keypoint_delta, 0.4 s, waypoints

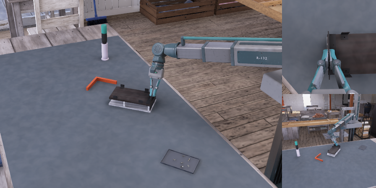R 83 1022 1617, -15 86 -48, -96 -2 27, 2. Base. Camera 1097, 1 54 84, 100 -2 0

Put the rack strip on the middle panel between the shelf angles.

R503500498498502506506502503 B500500500
